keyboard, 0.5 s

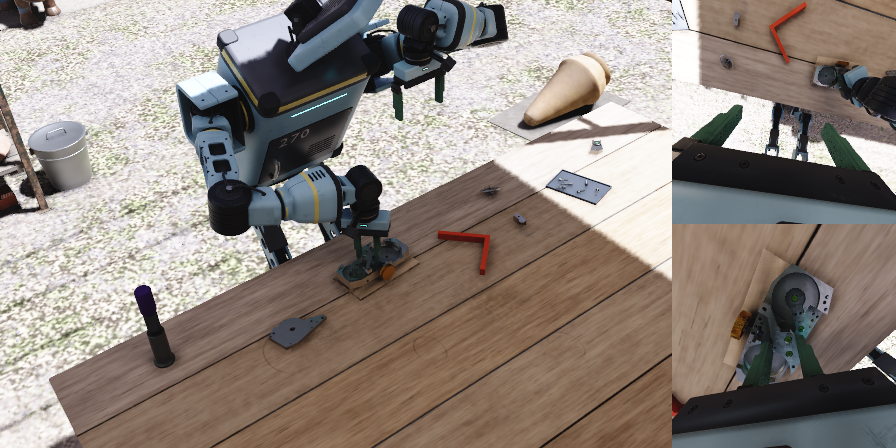R -23 1236 1447, 0 100 1, -98 -1 19, 33. L 121 928 1608, 0 100 0, -82 0 -57, 110. Base. Camera 1288, -5 62 78, 100 8 0

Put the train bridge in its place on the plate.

R> f4 x33
